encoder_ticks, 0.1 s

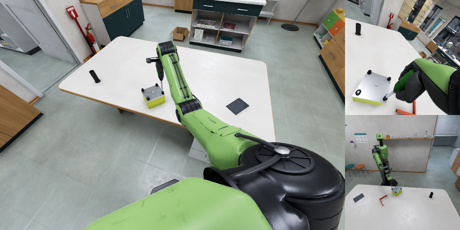R joints 50 4 67 -81 6, 721 -195 1020, 0 2 -100, 99 -14 0, 28, tips 15 24 124, 24 66 125, 7 67 126, -10 43 56. Torso joints 762. Base. Head -22 56. Camera 117 -27 1505, 52 -21 -83, -38 -93 0
2619,2090,2814,1129,2119,28,15,24,124,24,66,125,7,67,126,-10,43,56,762,0,0,2048,1797,2685

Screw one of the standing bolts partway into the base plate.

2624,2092,2824,1113,2120,13,18,56,112,22,50,120,6,51,119,-10,43,56,762,0,0,2048,1797,2683
